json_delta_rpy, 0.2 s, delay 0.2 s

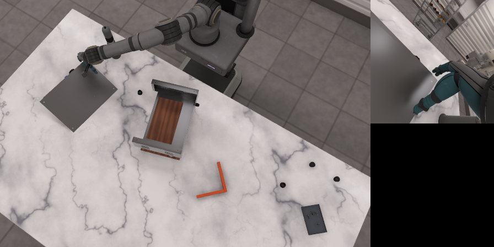R 503 -362 843, 0 0 -100, -14 -99 0, 81, tips 13 -11 103, 17 89 104, 3 89 105. Base. Camera 845 391 2072, -27 -17 -95, -54 84 0

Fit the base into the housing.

{"arm": {"position": {"x": 0.0, "y": 0.2, "z": -1.5}}}
